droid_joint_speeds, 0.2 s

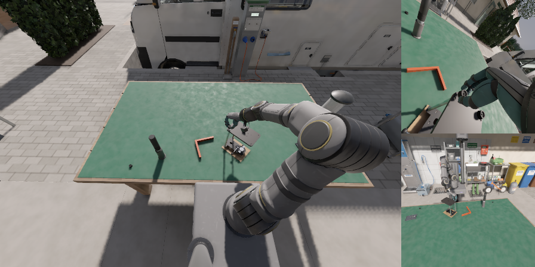R joints 58 19 49 120 37 31 -87, 462 11 220, 1 3 -100, 71 70 3, 12, tips 12 26 105, 20 50 106, 6 50 106. Torso joints 584. Base. Head 1 55. Camera 12 160 785, 58 1 -82, 2 -100 0

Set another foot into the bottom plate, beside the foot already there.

[-0.01, 0.02, 0.00, 0.00, -0.01, -0.02, -0.01, 1.00, 0.000, 0.000, 0.000, 0.000, 0.000, 0.000, 0.000, 0.000, 0.000, 0.000, 0.000, 0.000, 0.00, 0.00, 0.00]
